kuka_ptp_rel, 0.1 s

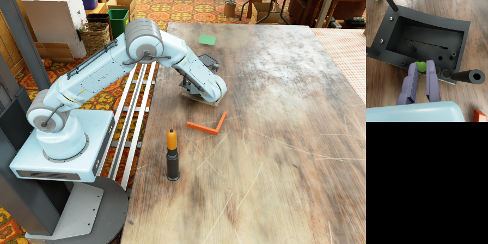R joints -7 50 14 93 49 54 40, 590 307 830, -5 79 -61, 100 4 -3, 15. Torso joints 429. Base. Camera 541 -617 1508, -5 72 -69, 100 7 0

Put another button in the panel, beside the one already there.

PTP_REL {A1 0.22, A2 0.30, A3 0.18, A4 -0.03, A5 0.20, A6 0.15, A7 -0.37}
GRIP(10.3)
